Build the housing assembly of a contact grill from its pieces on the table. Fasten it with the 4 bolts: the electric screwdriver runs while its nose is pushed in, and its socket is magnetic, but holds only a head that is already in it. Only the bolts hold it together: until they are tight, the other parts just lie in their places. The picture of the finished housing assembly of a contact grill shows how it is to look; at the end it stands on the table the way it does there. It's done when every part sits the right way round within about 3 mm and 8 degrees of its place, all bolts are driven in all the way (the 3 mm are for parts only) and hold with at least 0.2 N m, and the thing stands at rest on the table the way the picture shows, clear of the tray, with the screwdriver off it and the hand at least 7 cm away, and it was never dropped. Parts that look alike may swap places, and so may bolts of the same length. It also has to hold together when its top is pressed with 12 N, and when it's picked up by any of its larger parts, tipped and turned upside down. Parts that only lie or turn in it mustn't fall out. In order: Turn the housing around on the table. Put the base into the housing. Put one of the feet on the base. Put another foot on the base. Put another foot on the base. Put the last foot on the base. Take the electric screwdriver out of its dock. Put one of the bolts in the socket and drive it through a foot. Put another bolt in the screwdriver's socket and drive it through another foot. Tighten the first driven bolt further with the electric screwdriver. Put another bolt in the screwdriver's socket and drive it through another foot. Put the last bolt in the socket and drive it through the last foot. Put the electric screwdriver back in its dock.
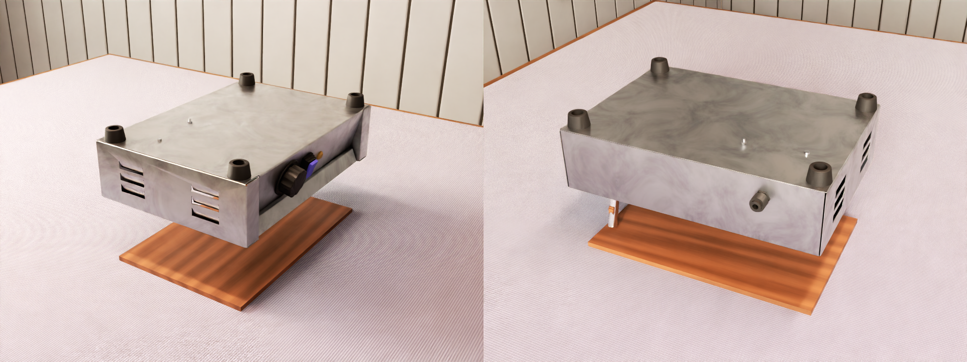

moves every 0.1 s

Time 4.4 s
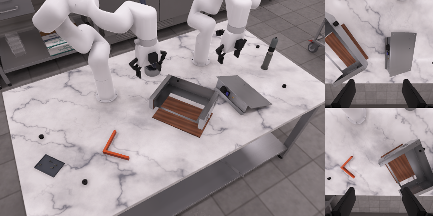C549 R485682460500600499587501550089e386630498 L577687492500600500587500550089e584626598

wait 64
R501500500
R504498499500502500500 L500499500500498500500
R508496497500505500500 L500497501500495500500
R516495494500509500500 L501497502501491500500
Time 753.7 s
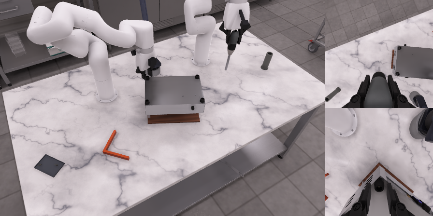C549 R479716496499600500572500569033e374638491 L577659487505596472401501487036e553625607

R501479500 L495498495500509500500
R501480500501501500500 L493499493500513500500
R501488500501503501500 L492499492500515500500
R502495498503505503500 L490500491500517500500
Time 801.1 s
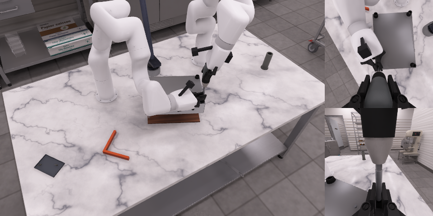C549 R547715457589517542543501410010e450630495 L546681457470595500501500600036e564625563

hold
hold
hold
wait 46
L500501500500500500528
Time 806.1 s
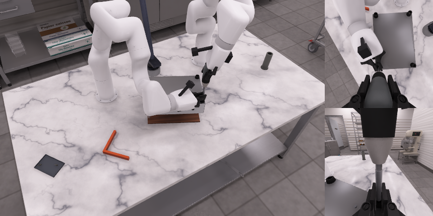C549 R547715457589517542543501410010e450630495 L546681457470596500501500600036e564625563

hold
hold
hold
hold
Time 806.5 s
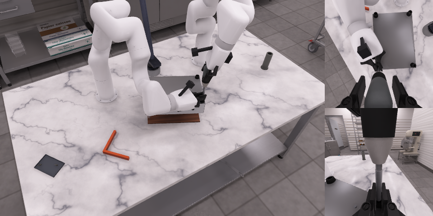C549 R547715457589517542543501410010e450630495 L546681457470595500501500600060e564625563

hold
hold
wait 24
L503499500
L506499499
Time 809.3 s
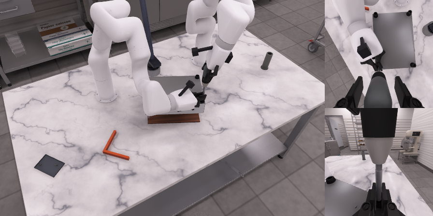C549 R547715457589517542543501410010e450630495 L547681457470596500501500600064e564625563

L513497498
L519496499
L526495499500500503500
L530496498500501506460
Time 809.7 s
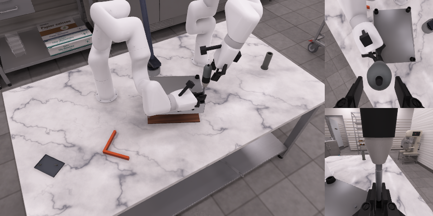C549 R547715457589517542543501410010e450630495 L556679456468595500501500600064e566626563

L532500499501501510500
L529502500501502513500
L525507500501502515500
L518510500502502517500
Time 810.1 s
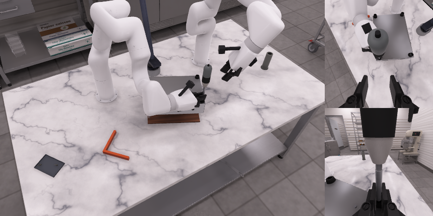C549 R547715457589517542543501410010e450630495 L568681456450587502504500600041e571628558

L509513500502502518500
L503514500501502518500
L500515500501501518500
L499517501502501518500
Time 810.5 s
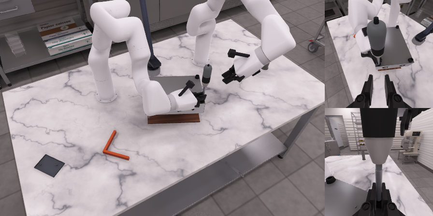C549 R547715457589517542543501410010e450630495 L569686456429571505506500600024e577631553

L499517501502501518500
L497515500501501518500
L496515500501501518500
L493516500502501518500
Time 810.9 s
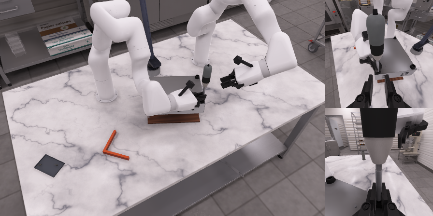C549 R547715457589517542543501410010e450630495 L568693456413549507508500600024e584636548

L490516499502501518500
L489516498502500518500
L489515498502500517500
L491513499501500514500
